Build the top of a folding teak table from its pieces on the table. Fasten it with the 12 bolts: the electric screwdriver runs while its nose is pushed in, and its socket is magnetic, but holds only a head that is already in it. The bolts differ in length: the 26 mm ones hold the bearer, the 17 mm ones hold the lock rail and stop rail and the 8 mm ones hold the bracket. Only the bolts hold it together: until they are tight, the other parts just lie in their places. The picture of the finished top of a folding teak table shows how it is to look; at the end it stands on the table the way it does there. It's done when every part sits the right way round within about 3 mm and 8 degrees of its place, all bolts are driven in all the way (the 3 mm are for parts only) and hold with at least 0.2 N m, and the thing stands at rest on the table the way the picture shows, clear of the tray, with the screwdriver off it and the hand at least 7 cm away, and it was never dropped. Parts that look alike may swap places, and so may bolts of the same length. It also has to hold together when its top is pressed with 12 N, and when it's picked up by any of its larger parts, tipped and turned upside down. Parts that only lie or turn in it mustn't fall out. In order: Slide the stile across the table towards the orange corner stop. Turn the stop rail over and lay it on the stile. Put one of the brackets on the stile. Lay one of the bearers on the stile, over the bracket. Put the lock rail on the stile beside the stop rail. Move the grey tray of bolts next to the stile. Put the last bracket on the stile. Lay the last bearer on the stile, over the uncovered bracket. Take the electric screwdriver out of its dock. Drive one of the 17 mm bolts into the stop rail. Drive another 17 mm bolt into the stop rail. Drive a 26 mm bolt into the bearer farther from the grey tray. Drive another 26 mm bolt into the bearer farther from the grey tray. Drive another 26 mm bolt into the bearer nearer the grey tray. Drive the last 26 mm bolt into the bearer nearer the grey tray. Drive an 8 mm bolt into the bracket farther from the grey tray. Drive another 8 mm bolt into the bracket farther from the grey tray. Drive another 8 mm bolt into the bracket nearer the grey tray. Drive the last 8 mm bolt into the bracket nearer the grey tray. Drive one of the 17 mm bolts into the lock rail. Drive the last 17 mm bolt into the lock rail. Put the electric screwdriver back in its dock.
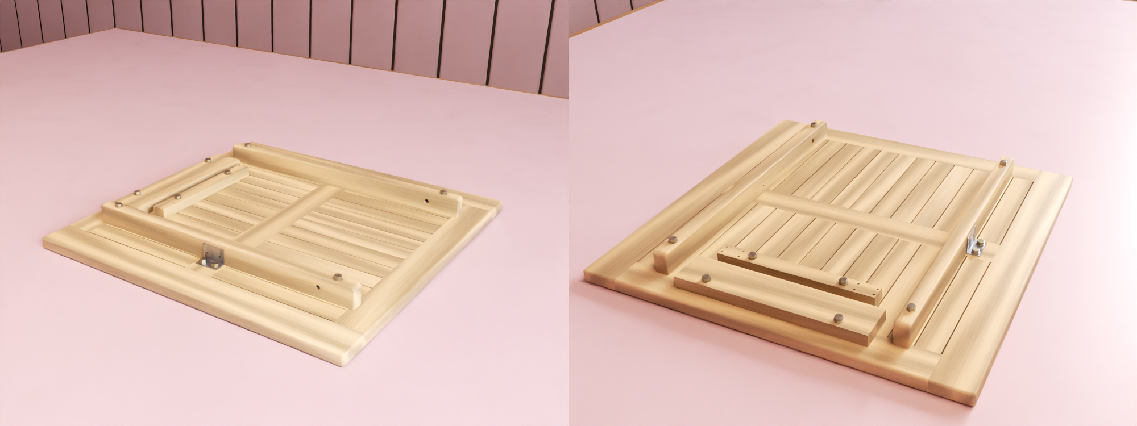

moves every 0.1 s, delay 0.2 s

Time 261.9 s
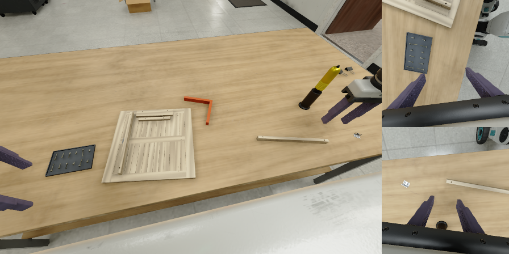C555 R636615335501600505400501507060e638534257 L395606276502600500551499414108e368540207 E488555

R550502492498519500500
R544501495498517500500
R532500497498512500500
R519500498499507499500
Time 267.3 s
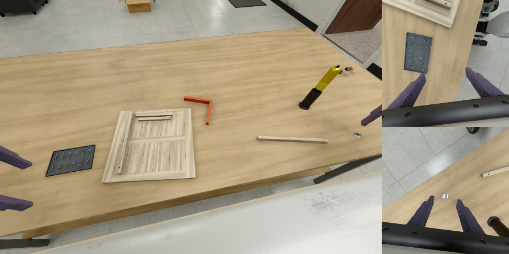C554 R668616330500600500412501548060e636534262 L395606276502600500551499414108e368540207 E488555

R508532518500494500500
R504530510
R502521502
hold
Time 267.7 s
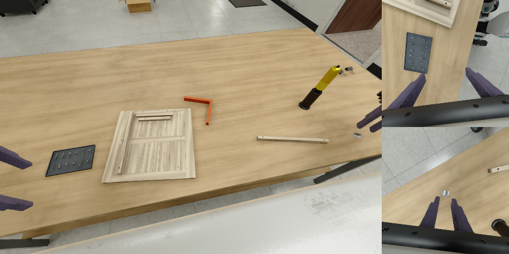C555 R670626335500600499409500542031e632537272 L395606276502600500551499414108e368540206 E488555

hold
R500500500
hold
hold
hold
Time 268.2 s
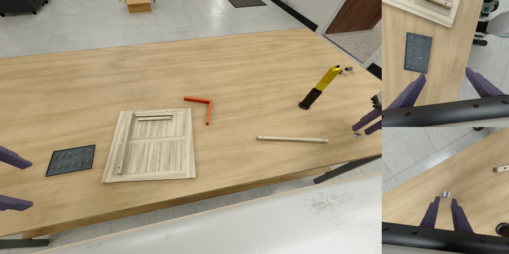C554 R670630335500600500409500542031e631540275 L395606276502600500551499414108e368540207 E488555

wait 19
R500501500
R500505500
R500509499
R500508500
R500505500
hold
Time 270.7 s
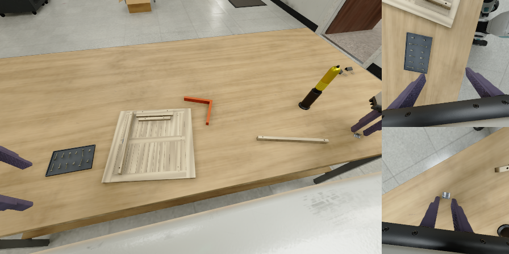C554 R670632335500600500409500542031e631540275 L395606276502600500551499414108e368540207 E488555

hold
R499500500500500500469
hold
R500500500
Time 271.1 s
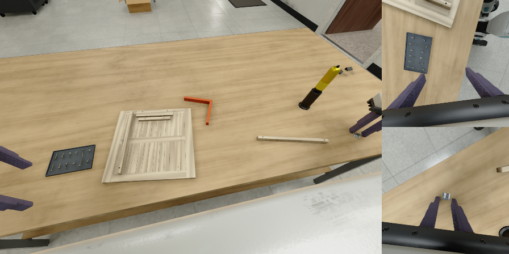C554 R670633335500600500409500542031e630541276 L395606276502600500551499414108e368540207 E488555

hold
hold
hold
hold
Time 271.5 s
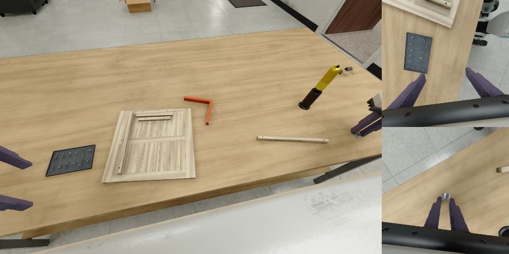C554 R670633335500600500409500542021e630541275 L395606276502600500551499414108e368540207 E488555

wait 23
L500500500500500500460
R500493500 L506498503501500499460
R499483500 L514496507502500497460
R497472499 L523494512503499496500
R494465499499500501500 L531492517504499494460
R482469499498502503500 L535491519505499493460
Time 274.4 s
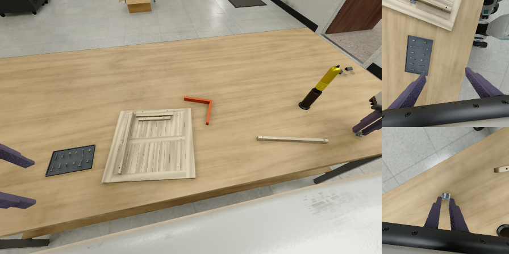C555 R670630335500600500409501542021e631539274 L398605278504600502551499414095e368542208 E488555

R467479499497503504500 L535491518505499493464
R455488499496504505500 L535492519506499493500
R448493499495504506500 L535492521506499492500
R445495499494504506500 L536492521505499492500
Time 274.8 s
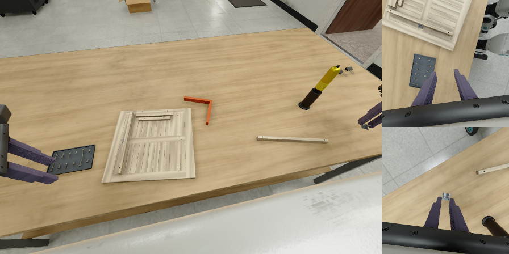C555 R662617335498600498410499544021e634535268 L413602285513599508553500415036e369549216 E488555

R445496499494505506500 L536492519505499492500
R445496499495505506500 L536493519505499493500
R445495499495504506500 L536493519505499493500
R445496499495504506500 L536492519505499492500
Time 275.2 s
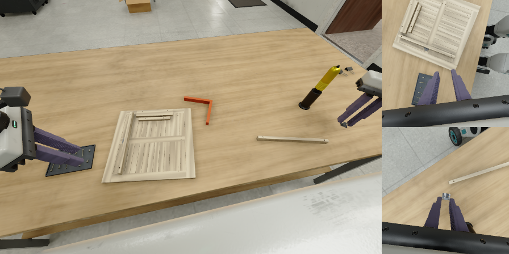C555 R639614334490599491414496551021e635535267 L428598294523596516554501416032e372557225 E488555

R445497500495504506500e495498512 L537491520505498492500
R445496501494504506500 L537491520506498492500
R445496503494505506500 L537491519506499492500
R446494502494505506500 L537492519505499492500
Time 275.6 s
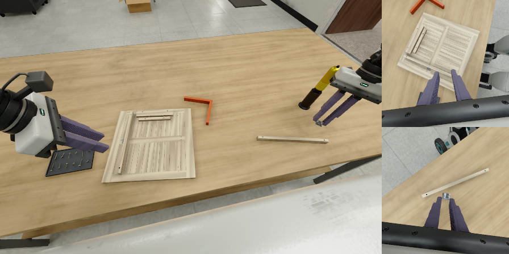C555 R615613334481597485418493556021e633535270 L444595303533591523556501417032e377563236 E488555

R447491501495504505500e491498517 L536491520505499493500
R447490500495504505500 L535491519505499493500e516513521
R447491499495504505500e489499517 L535491518505499492500
R449494499494504505500 L535491518505499492500e517512518
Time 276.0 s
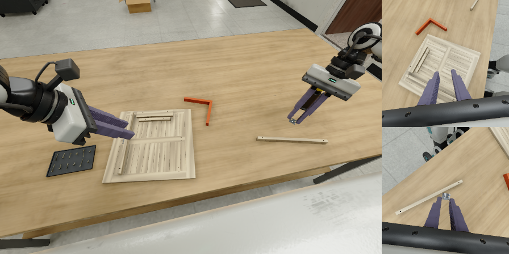C555 R594612335473594478422492562021e629536278 L458593310541586530558501418032e384568245 E488555

R450495501494504505500e485499520 L536489518506499492500
R449495501494504505500 L535490518505499492500e519512518
R448492502494504505500e482497521 L533490517505499493500
R447494501494504505500 L529497514504500494500e518512513
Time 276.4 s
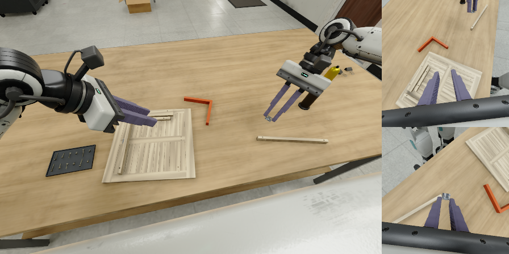C554 R571608334466590473426493567021e624536286 L474588319550579537559500419032e391572254 E488555

R446492502494504505500e478498522 L523501514503500496500
R446493501494504505500 L517510511
R446491504494504505500 L513512511
R446493502494504504500 L511515508
